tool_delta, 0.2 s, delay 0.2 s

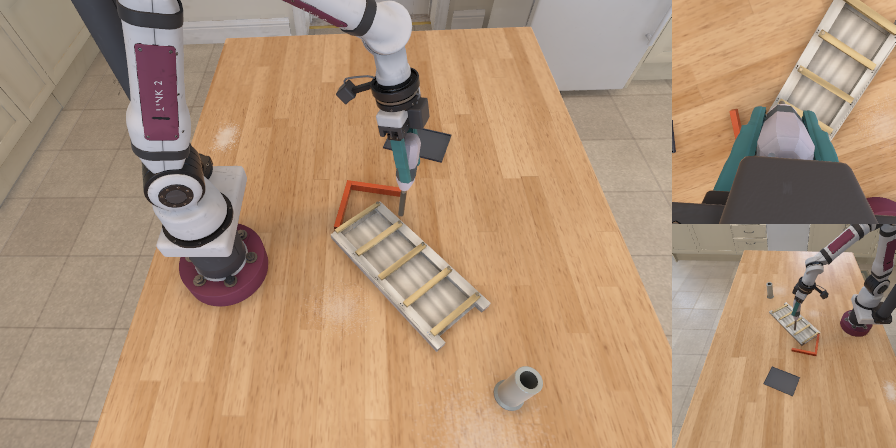R 96 529 480, 20 97 -10, -46 0 -89, 33. Camera 1489, -5 82 57, 100 6 0

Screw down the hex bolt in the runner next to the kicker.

R500500499500500500490
